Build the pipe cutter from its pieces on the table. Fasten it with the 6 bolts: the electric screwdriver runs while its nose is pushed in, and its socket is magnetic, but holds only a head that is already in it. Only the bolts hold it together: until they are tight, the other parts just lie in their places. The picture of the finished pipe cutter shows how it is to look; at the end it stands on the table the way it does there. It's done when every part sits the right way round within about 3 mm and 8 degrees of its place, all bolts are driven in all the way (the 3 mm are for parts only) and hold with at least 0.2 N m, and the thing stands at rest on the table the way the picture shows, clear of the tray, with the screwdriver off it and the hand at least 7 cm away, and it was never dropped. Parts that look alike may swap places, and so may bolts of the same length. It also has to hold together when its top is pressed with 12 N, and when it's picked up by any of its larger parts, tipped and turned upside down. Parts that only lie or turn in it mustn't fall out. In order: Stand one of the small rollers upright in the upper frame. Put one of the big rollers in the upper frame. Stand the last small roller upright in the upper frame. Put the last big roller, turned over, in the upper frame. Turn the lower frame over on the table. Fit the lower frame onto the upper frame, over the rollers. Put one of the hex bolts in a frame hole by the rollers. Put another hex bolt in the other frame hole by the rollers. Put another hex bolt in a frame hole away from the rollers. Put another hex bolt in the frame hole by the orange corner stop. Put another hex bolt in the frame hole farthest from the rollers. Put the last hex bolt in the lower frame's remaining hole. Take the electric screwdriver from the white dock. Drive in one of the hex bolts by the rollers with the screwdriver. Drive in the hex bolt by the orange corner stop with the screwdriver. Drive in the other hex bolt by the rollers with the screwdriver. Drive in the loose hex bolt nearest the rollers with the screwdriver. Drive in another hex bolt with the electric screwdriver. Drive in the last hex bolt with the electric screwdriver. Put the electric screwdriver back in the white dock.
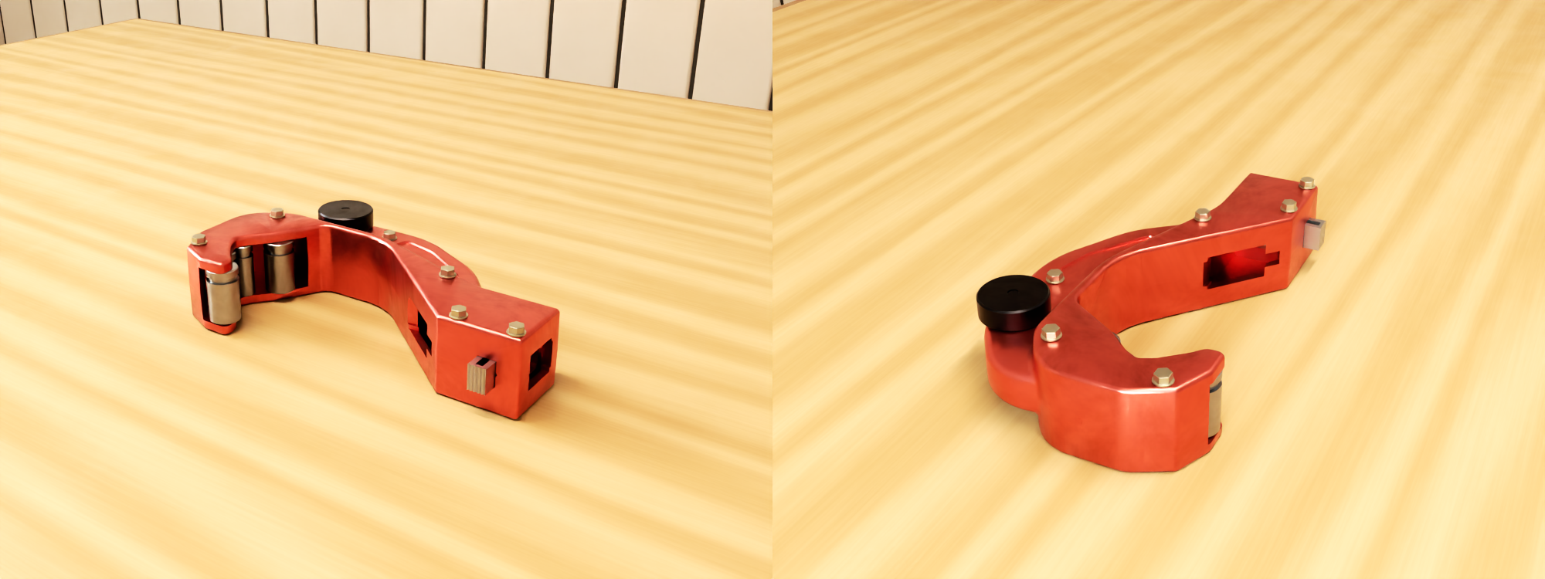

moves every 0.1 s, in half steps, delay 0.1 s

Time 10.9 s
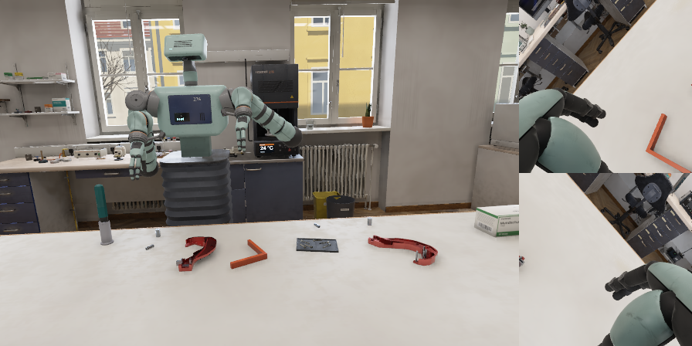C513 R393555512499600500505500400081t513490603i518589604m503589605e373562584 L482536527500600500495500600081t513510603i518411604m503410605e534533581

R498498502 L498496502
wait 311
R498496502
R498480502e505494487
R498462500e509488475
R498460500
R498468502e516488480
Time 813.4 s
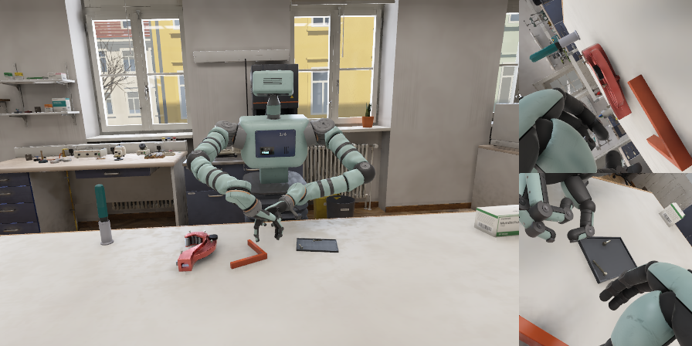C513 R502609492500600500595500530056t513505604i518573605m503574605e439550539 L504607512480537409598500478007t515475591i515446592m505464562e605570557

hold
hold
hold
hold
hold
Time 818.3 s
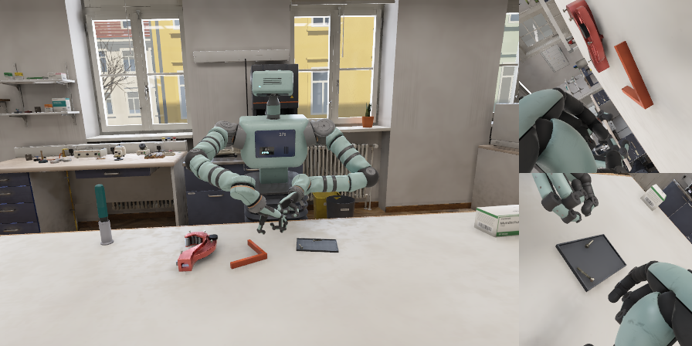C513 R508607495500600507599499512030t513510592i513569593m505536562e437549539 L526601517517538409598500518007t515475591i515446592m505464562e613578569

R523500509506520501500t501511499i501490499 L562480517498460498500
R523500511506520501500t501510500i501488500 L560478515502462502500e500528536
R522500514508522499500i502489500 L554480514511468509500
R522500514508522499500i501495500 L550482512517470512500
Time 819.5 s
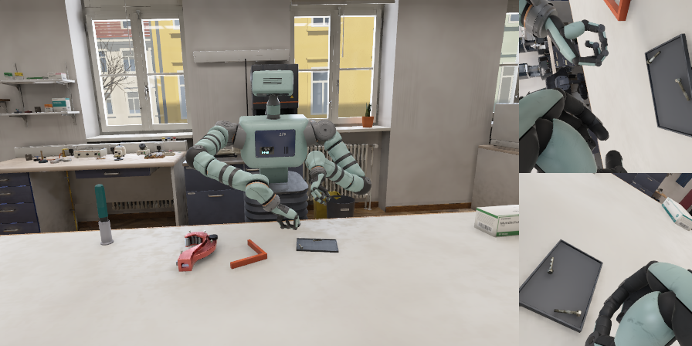C513 R524608501509597522593500463000t515532587i517542587m505536559e439545538 L562591526551573455565501576007t515475591i515446592m505464562e614592589

R522504514508522497500t499496503m500501503 L545482509517476524500
R522504514506522495500m500500502 L545484509517476524500e487510508
R521506512506522495500t500499502 L545482507517476522500
R521510512506522495500m500500501 L545480509517480524500
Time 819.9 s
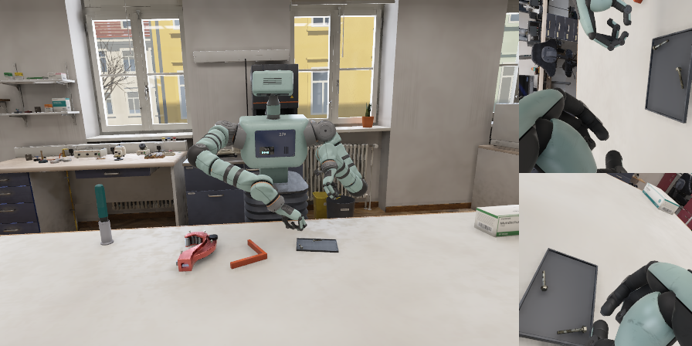C513 R529609504516595525585499448002t514529590i515550591m505536562e440544537 L572588529542587474551501586007t515475591i515446592m505464562e611596593

R520514514505522493500 L548482513515482528500
R520516514505520493500 L550484514514484531500
R522516514506522495500e524492495 L550484512514486531500
R522516514506522495500 L548484513514488531500
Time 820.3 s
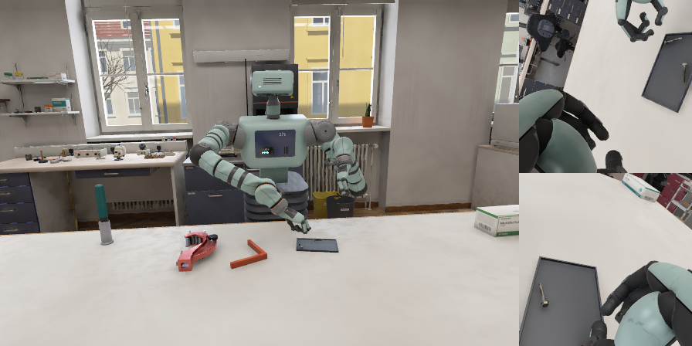C513 R534613506524593527576499435002t515528591i515550592m505536563e443543536 L582585531524597489539501592007t515475591i515446592m505464562e611596595

R522512514506520495500 L548484511511488529500
R518512514506518495500 L543488509511488525500e526490513
R509508511504514498500e506514501 L531490505508492517500
R505502506502508498500 L516492502505496509500
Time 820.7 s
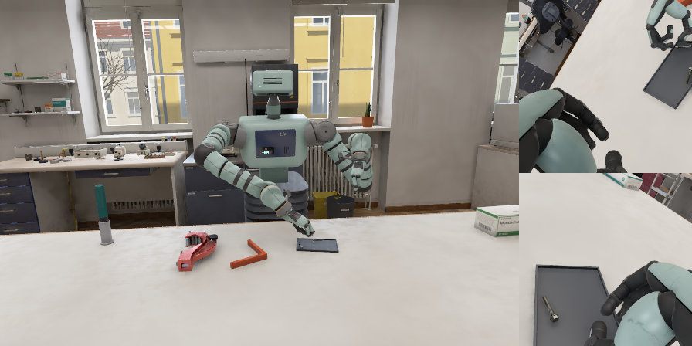C513 R539616508531591527566500424002t515528591i515550592m505536563e446544536 L592583533503600499531500595007t515475591i515446592m505464562e618593599

L506494503
R498498504 L500496504500498500500
L498496502
hold
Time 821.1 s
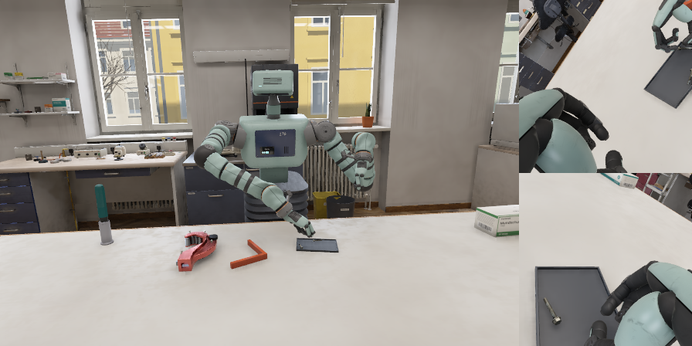C513 R539617509532591526564500423002t515528591i515550592m505536563e447545536 L593582534500600500530500595007t515475591i515446592m505464562e620592600

hold
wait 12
R507500507
R526508519
R541516527500502500500
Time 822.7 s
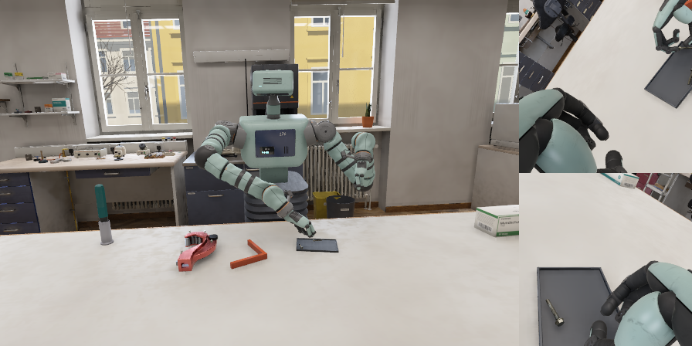C513 R541617510532591527564500423002t515528591i515550592m505536563e447545536 L593582534501600500530500596007t515475591i515446592m505464562e620592600

R550526533
R542530531498502500500
R520528520
R503522510
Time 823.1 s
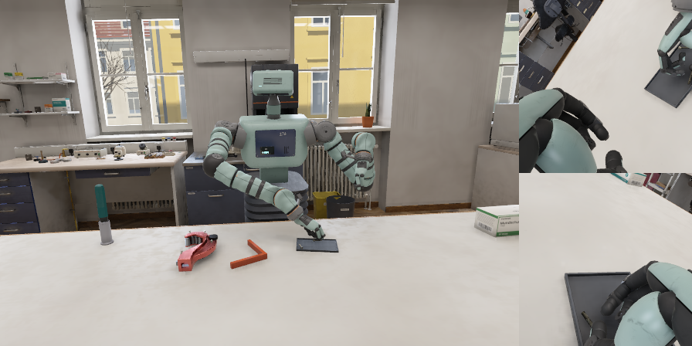C513 R550624516532591526563500422002t515528591i515550592m505536563e454554538 L593583534501600500530500596007t515475591i515446592m505464562e620592600

R498512504
R500504502
hold
hold
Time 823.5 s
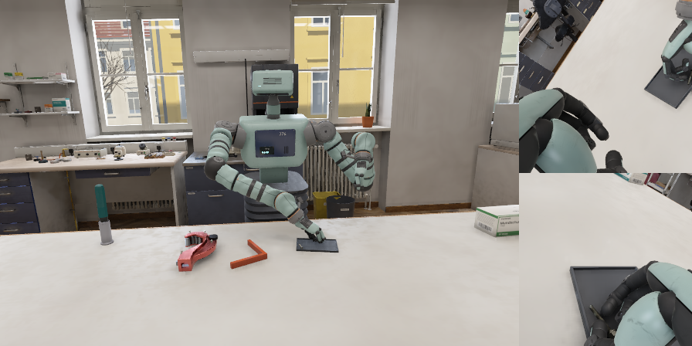C513 R550626516532591526563500422002t515529590i515550592m505536563e455557539 L593582534501600500530500596007t515475591i515446592m505464562e620592600

R498500502t499501500i500498500
Rt500501499
Rt500504498i501496498m500500498
Rt500506498i501494497m500500497
Rt500504499i501496498
Rt500504499i500497499m500500497
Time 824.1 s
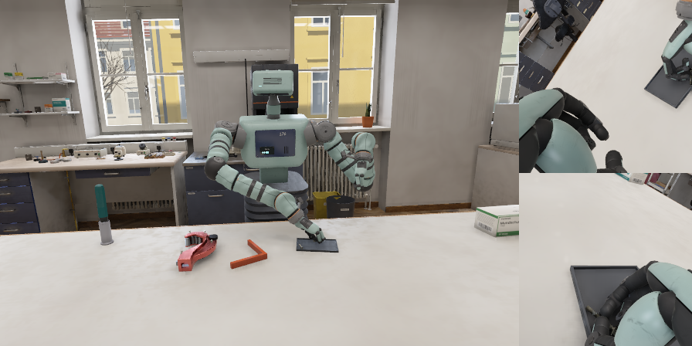C513 R550626516532591526563500422000t515532589i516546590m505536560e455557539 L593582534501600500530500596007t515475591i515446592m505464562e620592600

Rm500500497
Rt500504499i500497499
Ri501496499m500500497
Rt500504498i501496498
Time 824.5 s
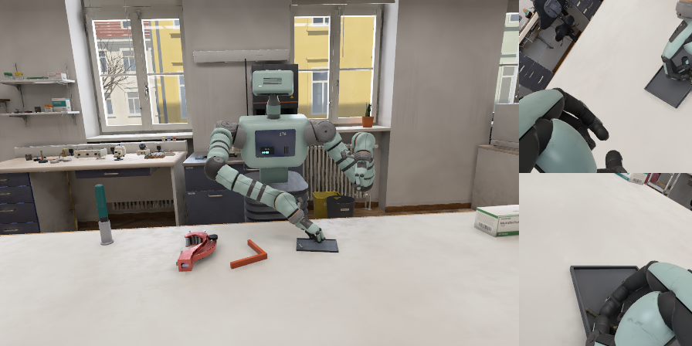C513 R550626516532591526563500422000t515533589i516546590m505537557e455557539 L593582534501600500530500596007t515475591i515446592m505464562e620592600

Rt500505498m500500497
Ri501495498
Rm500500498
Rm500501498
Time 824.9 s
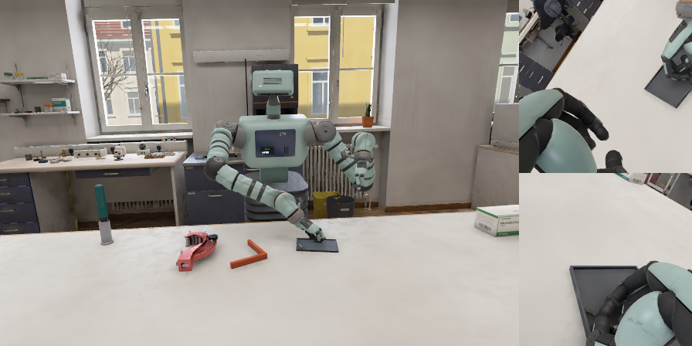C513 R550626516532591526563500422000t515533589i516546591m505537554e455557539 L593582534501600500530500596007t515475591i515446592m505464562e620592600

hold
Ri500495497
R498496502t500503499i500496498
R500490502i500497498
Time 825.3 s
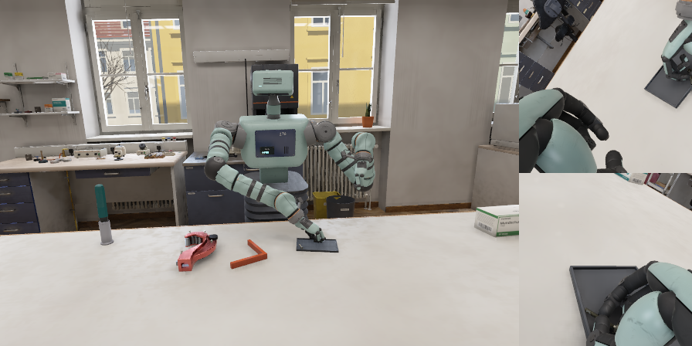C513 R550626516532591526563500422000t515534589i516546591m505538553e455557539 L593582534501600500530500596007t515475591i515446592m505464562e620592600

R500478504t500502499m500500501
R500464504i500498499
R500456504t500501499m500500502
R498454504m500500502
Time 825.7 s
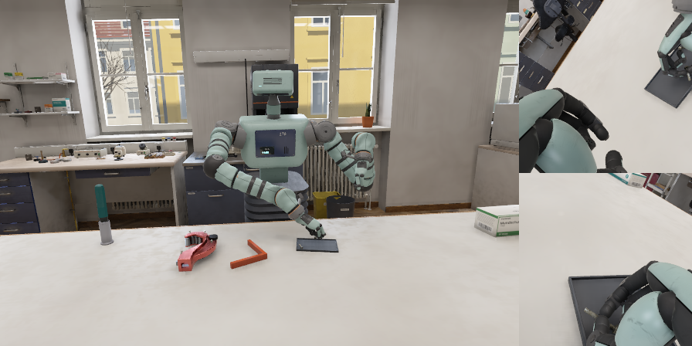C513 R551621516532591525563499422000t515533590i516546591m505537553e454555538 L593582534501600500530500596007t515475591i515446592m505464562e620592600

R498462504t500502499
R498472502m500500502
R498482500e501482494
hold
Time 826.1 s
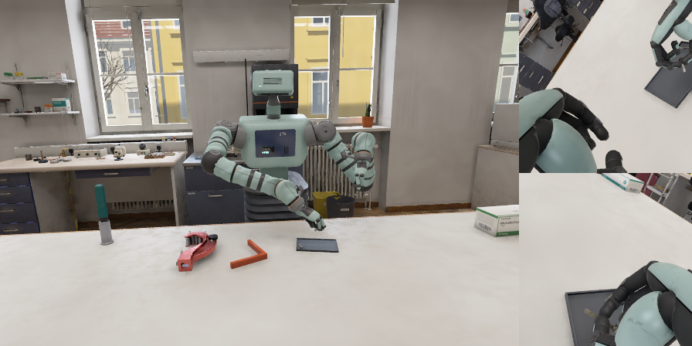C513 R551614516533591525563499422000t515533590i516545591m505537555e453550537 L593582534501600500530500596007t515475591i515446592m505464562e620592600

hold
Rm500500501
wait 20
Rt501502499
hold
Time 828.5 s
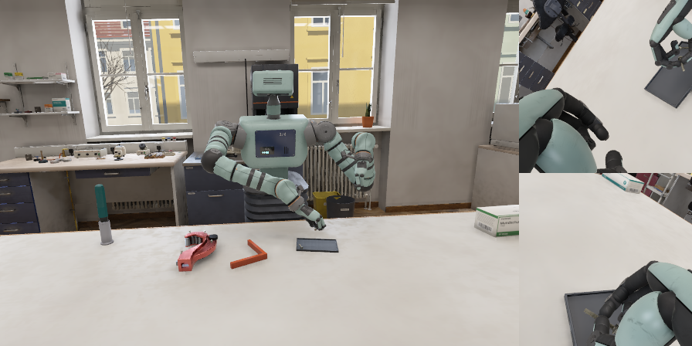C513 R551614516532591526563499422000t515533590i516545591m505537557e453549536 L593582534501600500530500596007t515475591i515446592m505464562e620592600

hold
Ri500499500
hold
hold
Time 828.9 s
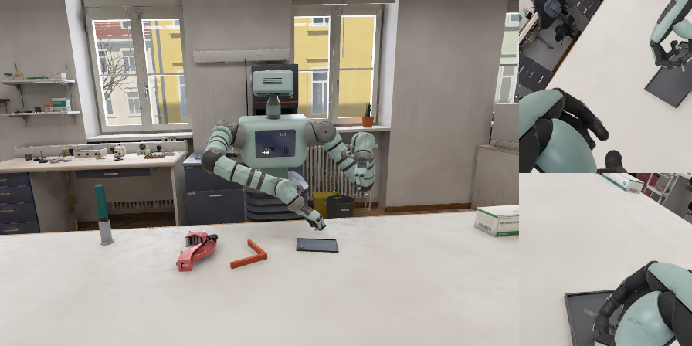C513 R551614516532591526563499422000t515533590i516546591m505537557e453549536 L593582534501600500530500596007t515475591i515446592m505464562e620592600

hold
Ri500498499
hold
hold
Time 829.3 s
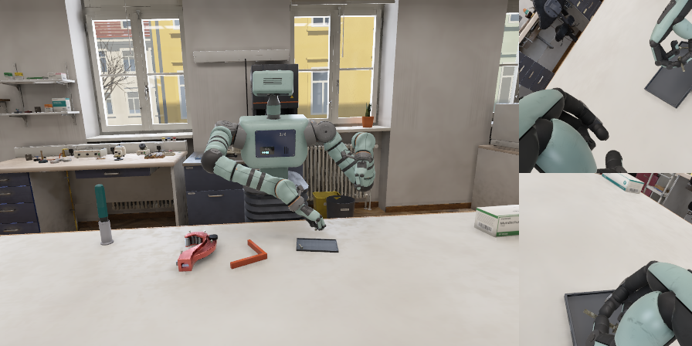C513 R551614516532591526563499422000t515533590i516546591m505537557e453549536 L593582534501600500530500596007t515475591i515446592m505464562e620592600

hold
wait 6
B500496500
B500486500
Rt500501500 B500473501
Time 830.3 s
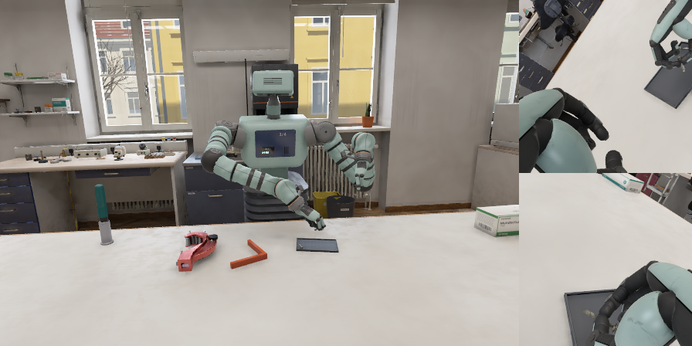C513 R550614516532591526563500422000t515533590i516546591m505537557e452549536 L593583534500600500530500596007t515475591i515446592m505464562e620592600

B500461501
B500450501
R492496503t500502499 B500443501
B501440502
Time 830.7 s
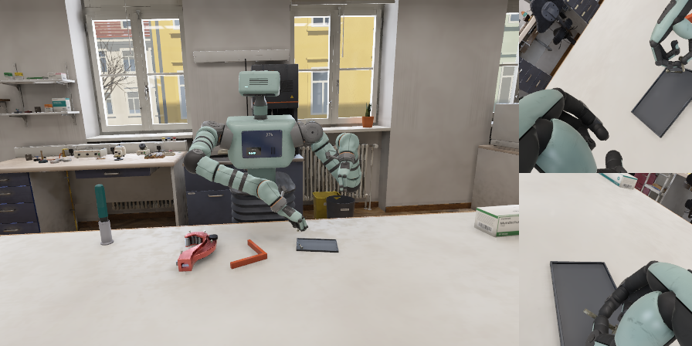C513 R531614515532591526563499422000t515533590i516545591m505537557e436549535 L573582533501600500529500596007t515475591i515446592m505464562e604592599

B501439502
B500443501
L500498502 B500450501
B500458501
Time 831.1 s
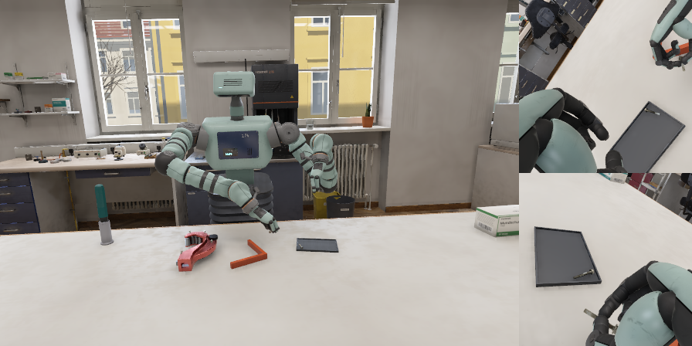C513 R506614514533591526563499423000t515533590i516545591m505537557e411549534 L548582532501600500529500596007t515475591i515446592m505464562e578592599

B500470501
B500484500
hold
hold
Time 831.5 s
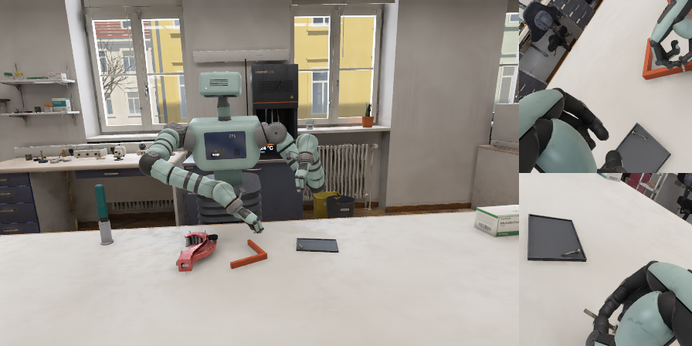C513 R494614513533591526564499423000t515533590i516545591m505537557e398549533 L536582531501600500529500596007t515475591i515446592m505464562e564592598

hold
hold
hold
hold
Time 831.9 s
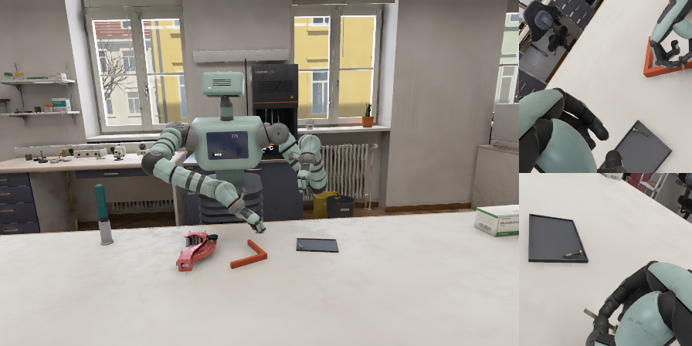C513 R496614514532591526564500423000t515533590i516545591m505537557e398549533 L538583531501600500529500596007t515475591i515446592m505464562e564592598

hold
hold
hold
hold
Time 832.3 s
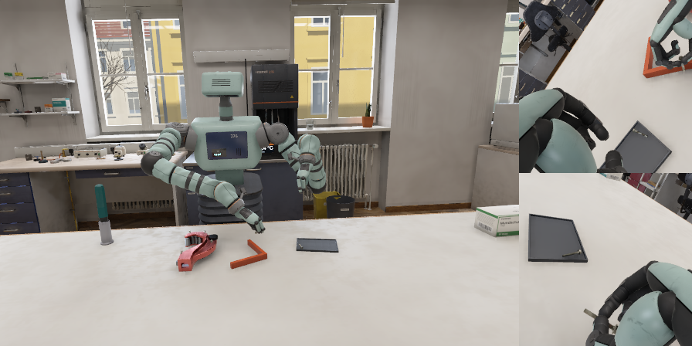C513 R496614514532591526564500423000t515533590i516545591m505537557e398549533 L538583531501600500529500596007t515475591i515446592m505464562e564592598

hold
hold
hold
hold
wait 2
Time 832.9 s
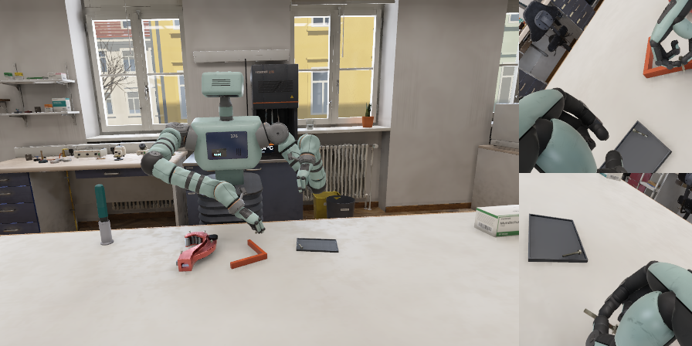C513 R496614514532591526564499423000t515533590i516545591m505537557e398549533 L538583531501600500529500596007t515475591i515446592m505464562e564592598

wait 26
R498488502
R498470502
R496456498498498500500
R495456490492494503500
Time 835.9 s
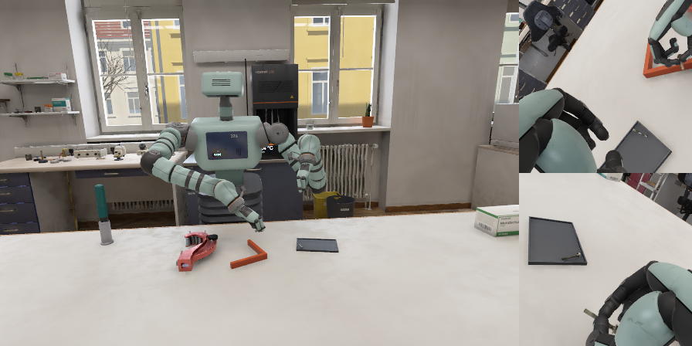C513 R496611514532591526564499423000t515533590i516545591m505537557e397547532 L538583531501600500529500596007t515475591i515446592m505464562e564592598

R496462480488490505500
R497472476485486506500
R495478472483484506500
R493480475481482508500
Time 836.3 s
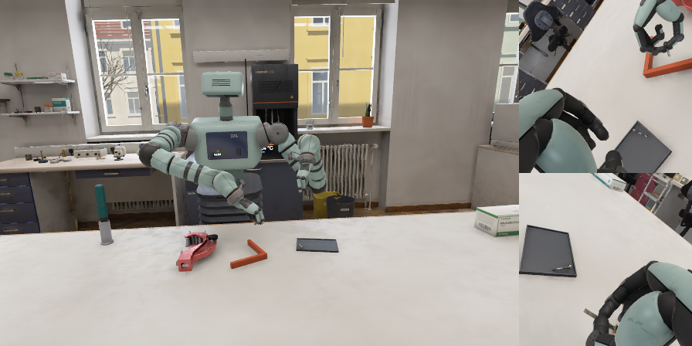C513 R495604509528594520569495428000t515533590i516545591m505537557e398540531 L538583531501600500529500596007t515475591i515446592m505464562e564592598

R489482475481482508500
R485486475483482508500
R483488474485482508500
R483486472485482508500
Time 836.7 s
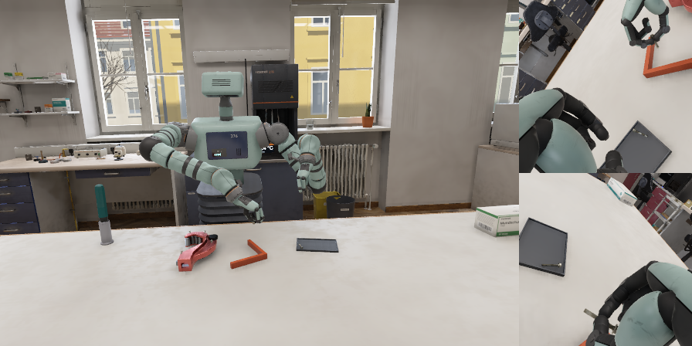C513 R493601503520597510579491439000t515533590i516545591m505537557e399534530 L538583531501600500529500596007t515475591i515446592m505464562e564592598

R481486472483480508500
R479486474485480508500
R477486476487480507500
R476488478485478506500
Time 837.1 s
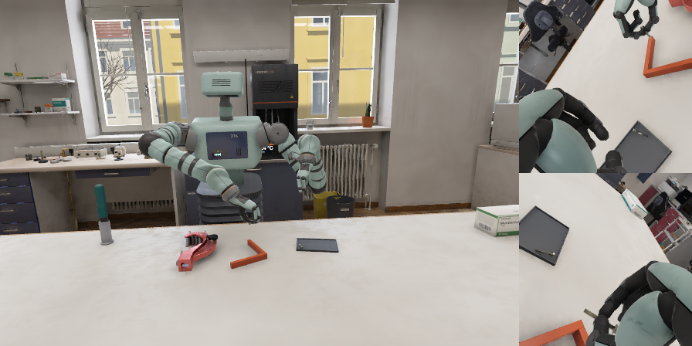C513 R489599496513599501587489452000t515533590i516545591m505537557e398531530 L538583531501600500529500596007t515475591i515446592m505464562e564592598

R473492477485478506500
R469492477486478505500
R470492479486478505500
R470494481486478503500
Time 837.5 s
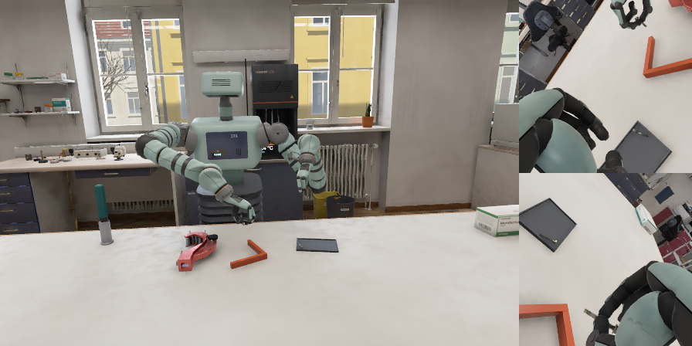C513 R483597490509599492594489469000t515533590i516545591m505537557e395533530 L538583531501600500529500596007t515475591i515446592m505464562e564592598

R470494479486478501500
R470496481488478501500
R468498485488478501500
R467500487486478499500
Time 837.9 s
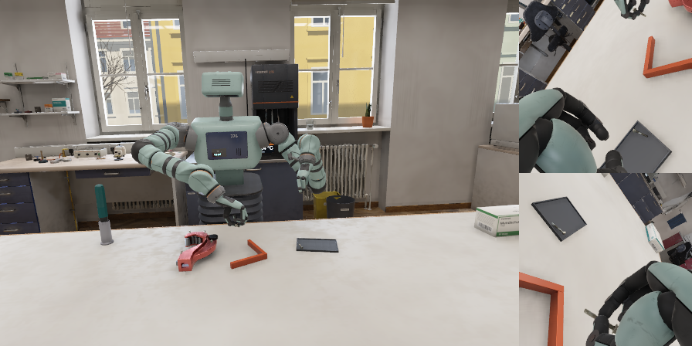C513 R477597485509598484598489486000t515533590i516545591m505537557e390538531 L538583531501600500529500596007t515475591i515446592m505464562e564592598

R467500487486478499500
R466500485486478499500
R466498485486478497500 L495498494498502496500
R467498487486478497500 L488500477493506491500
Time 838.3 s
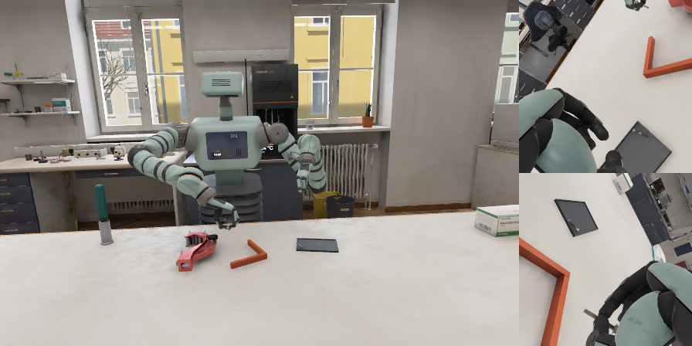C513 R470597482512596476599488504000t515533590i516545591m505537557e386543533 L538583531501600500529500596007t515475591i515446592m505464562e564592598

R469500489485478495500 L477502458488510483500
R469502489485478495500e489520507 L470504443484514478500e437522452
R467502489485480495500 L463504436481516474500
R467500491483480494500 L457502434479518474500
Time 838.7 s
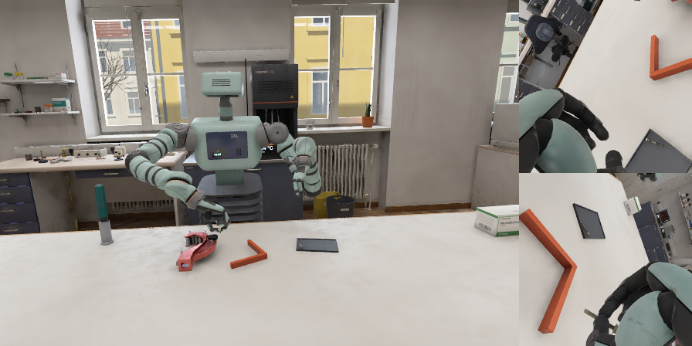C513 R464598478520593468597487522000t515533590i516545591m505537557e382548535 L534584522512599492536503593007t515475591i515446592m505464562e556595591

R469500491483482494500 L453498437477520476500
R471500493483482492500 L450498441478524478500
R473502493483482492500 L448498443478526480500
R471502493483482492500 L446498443478528482500
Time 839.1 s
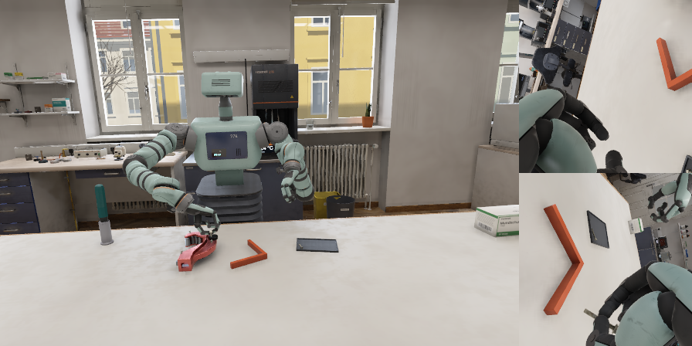C513 R457598476530587461591486538000t515533590i516545591m505537557e378553538 L525585507527593475551509586007t515475591i515446592m505464562e547596584

R471502495481484492500 L442498444478528484500
R470502497481486492500 L440498444476528486500e485490475
R470502497481486490500 L434496447476530486500
R472504499481486490500 L427494451477530488500
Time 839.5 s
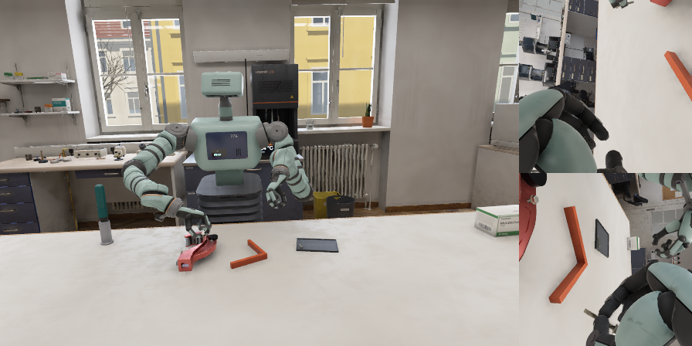C513 R451599474540579454585487551000t515533590i516545591m505537557e375558541 L513585494531584455568513572007t515475591i515446592m505464562e545594578

R474506499479486490500 L421492452477532490500
R474504499479486490500 L419494452477532492500
R474504499479488490500 L415498455481532494500
R472504499479490490500 L411502461488532497500
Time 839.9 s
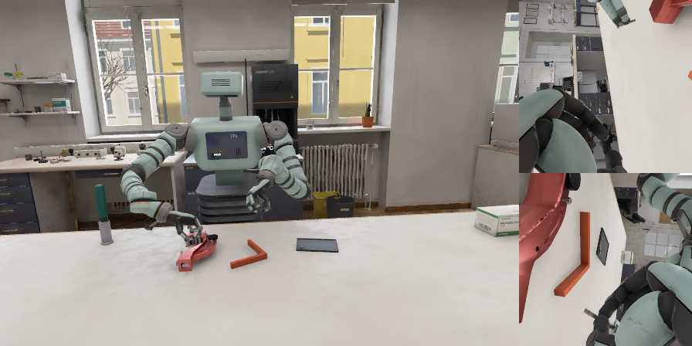C513 R445600473552568448578489562000t515533590i516545591m505537557e373563544 L496584482525573436584517552007t515475591i515446592m505464562e541591571

R472502499479490490500 L410506467492534499500
R474502501479490490500 L409510471496534500500
R474504501477492488500 L407514474498534502500e462472460
R472504501477492488500e505528514 L403520478500536502500
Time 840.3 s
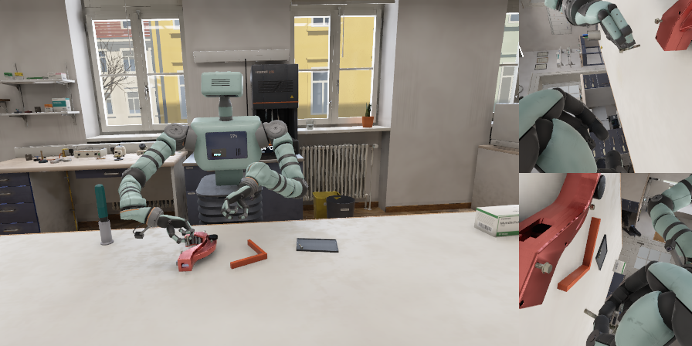C513 R439601472561555442572494569000t515533590i516545591m505537557e372567547 L476586473510568428594517529007t515475591i515446592m505464562e536585562

R474508503479494490500 L404522482500536502500
R478512502481496492500e515524510 L406520486500536502500
R484516502485496495500 L408518490500536502500
R494520505 L417518493500532502500e452450461
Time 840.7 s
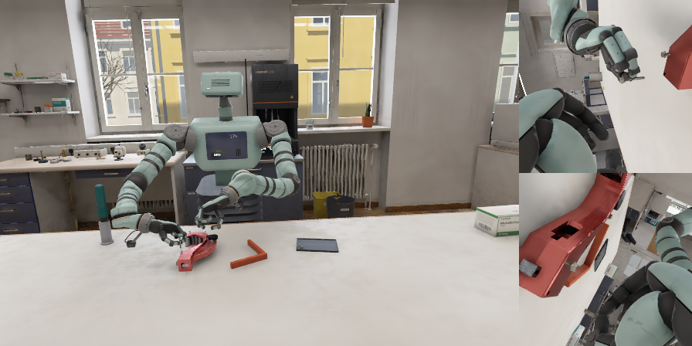C513 R433603471567540438568500573000t515534590i516545591m505537557e373573550 L454591468491568428598517504007t515475591i515446592m505464562e526578554

R500516504498500498500 L437520495500524502500
R502506504 L472520497500514502500
L494516503
R502496504500500502500 L502506504
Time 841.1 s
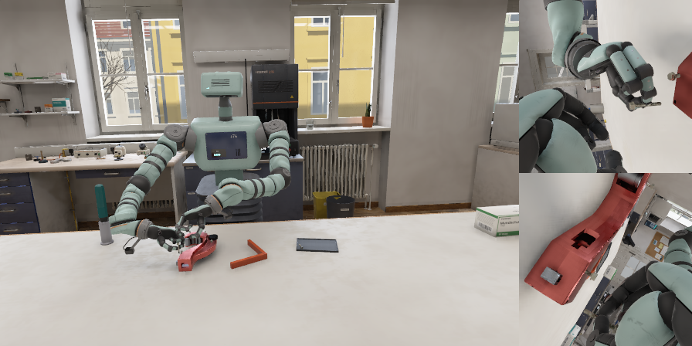C513 R432607472569536437567501574000t515534590i516545591m505537557e374575551 L440596466478568431597518486007t515475591i515446592m505464562e517571548

hold
hold
hold
hold
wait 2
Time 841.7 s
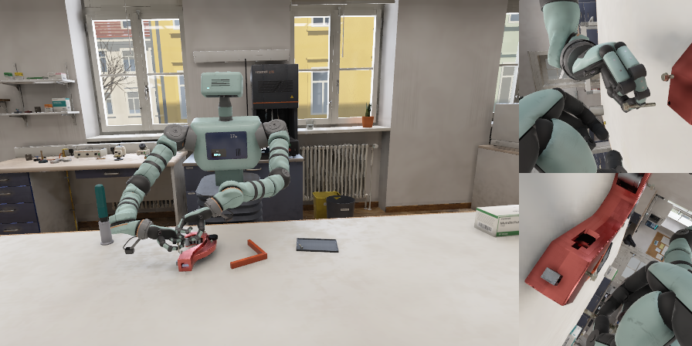C513 R432607472569537437567501574000t515534590i516545591m505537557e374575551 L440598466477568431597518486007t515475591i515446592m505464562e517572549

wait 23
R505498506
R509500507
R511506507e518510502
R507510507
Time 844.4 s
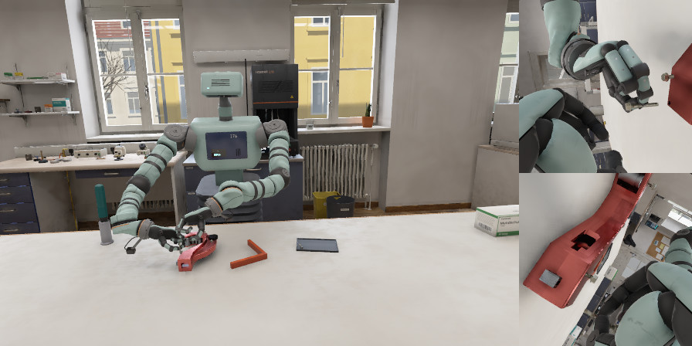C513 R433608472569537437567502574000t515534590i516545591m505537557e374575551 L440598466477568431597518486007t515475591i515446592m505464562e517572549

R504508504
R502504502e518506496
hold
hold
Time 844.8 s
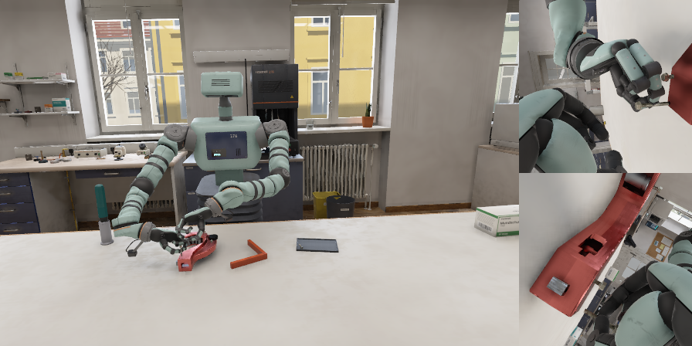C513 R434610472569537437567501574000t515534590i516545591m505537557e377578552 L440598466477568431597518486007t515475591i515446592m505464562e517571549

hold
Rt499502499
hold
hold
Rt500502499
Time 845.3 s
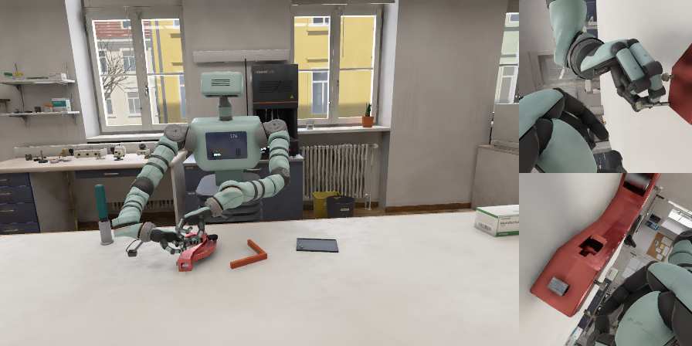C513 R434610472569537437567501574000t515534590i516545591m505537557e378578552 L440598466477568431597518486007t515475591i515446592m505464562e517571549

hold
hold
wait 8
Rt501502499
hold
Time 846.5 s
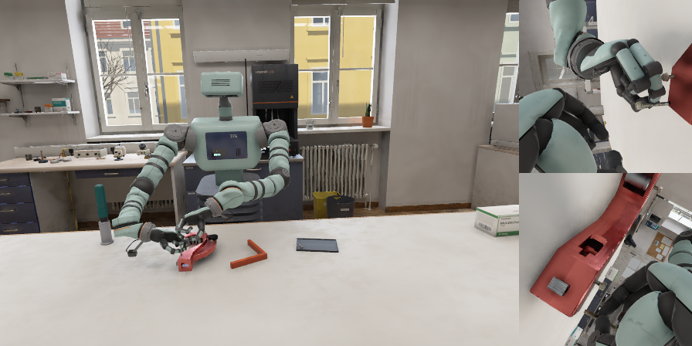C513 R434610472569537437567501574000t514534590i516545591m505537557e378578552 L440598466477568431597518486007t515475591i515446592m505464562e517571549

hold
hold
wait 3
R500496502
R498496500
